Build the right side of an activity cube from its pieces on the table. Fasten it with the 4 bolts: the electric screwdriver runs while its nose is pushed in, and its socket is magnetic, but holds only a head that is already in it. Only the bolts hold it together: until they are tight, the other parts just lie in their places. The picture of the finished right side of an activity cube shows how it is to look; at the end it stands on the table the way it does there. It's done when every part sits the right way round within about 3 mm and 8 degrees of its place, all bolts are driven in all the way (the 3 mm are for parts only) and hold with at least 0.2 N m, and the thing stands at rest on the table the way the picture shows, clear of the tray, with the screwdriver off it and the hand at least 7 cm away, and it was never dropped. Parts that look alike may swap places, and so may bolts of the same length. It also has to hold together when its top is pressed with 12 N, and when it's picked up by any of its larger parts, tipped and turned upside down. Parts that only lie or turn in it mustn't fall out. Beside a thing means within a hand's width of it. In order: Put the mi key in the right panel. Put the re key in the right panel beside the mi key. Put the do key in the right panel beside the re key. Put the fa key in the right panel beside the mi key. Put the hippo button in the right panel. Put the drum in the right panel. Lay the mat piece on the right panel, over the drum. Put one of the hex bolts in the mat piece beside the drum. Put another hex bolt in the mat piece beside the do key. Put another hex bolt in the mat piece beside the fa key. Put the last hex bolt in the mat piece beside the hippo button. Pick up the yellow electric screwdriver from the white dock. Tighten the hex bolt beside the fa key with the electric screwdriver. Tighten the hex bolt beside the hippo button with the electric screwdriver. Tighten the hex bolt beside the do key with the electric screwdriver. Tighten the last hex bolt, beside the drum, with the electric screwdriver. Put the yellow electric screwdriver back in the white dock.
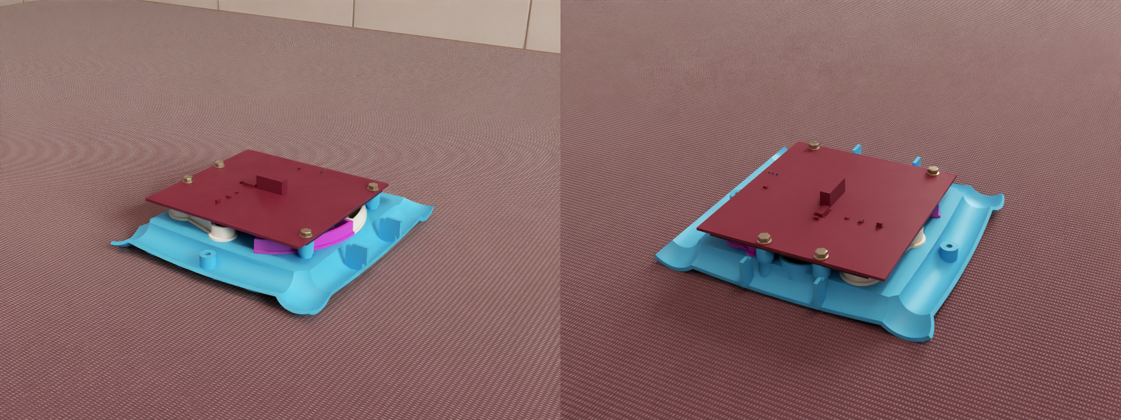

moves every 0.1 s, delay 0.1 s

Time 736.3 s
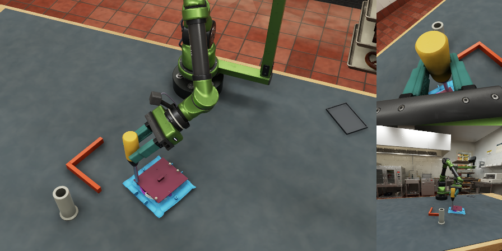C549 R464707407420547464459500591037e502622479

R500503500
hold
R499504500
hold
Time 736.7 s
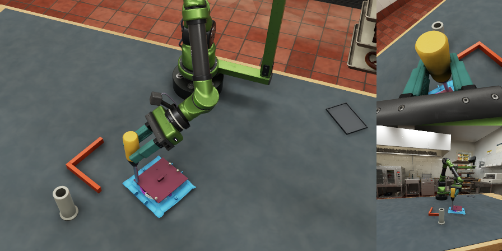C549 R465707407419547464459500591037e502622479

hold
hold
hold
Re508500498
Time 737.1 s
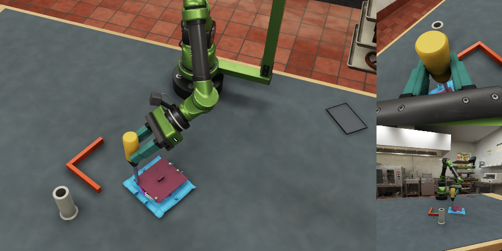C549 R464707407420547464459500591037e502622479

hold
R500503500
hold
hold
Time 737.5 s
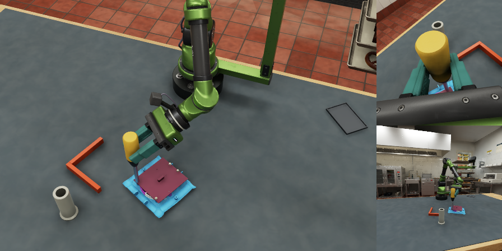C549 R465707407420547464459500591037e504622479

R499504500
hold
hold
hold
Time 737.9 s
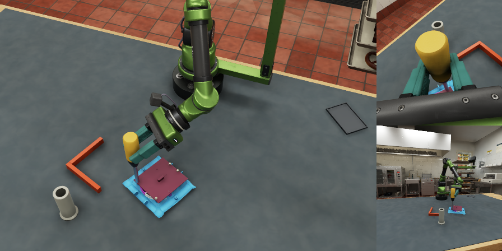C549 R465707407420547464459500591037e504622478

R499504500
hold
hold
hold
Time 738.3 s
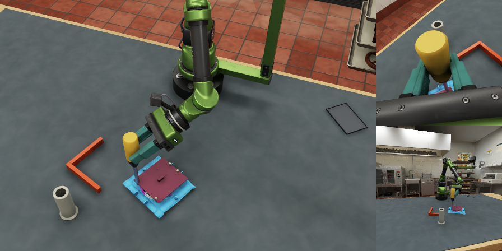C549 R465708407420547464459500591037e504622478

hold
hold
R500504500
R500505500
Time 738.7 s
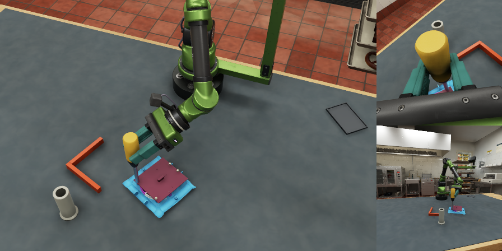C549 R464708407420547464459500591037e504622478

hold
R499506500
hold
hold
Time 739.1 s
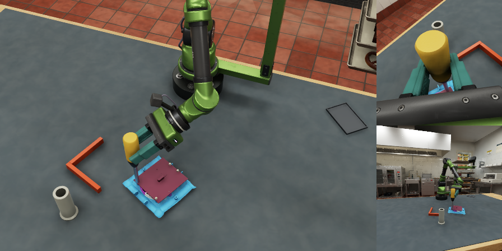C549 R465708407419547464459500591037e504622478

hold
R500507500
hold
hold
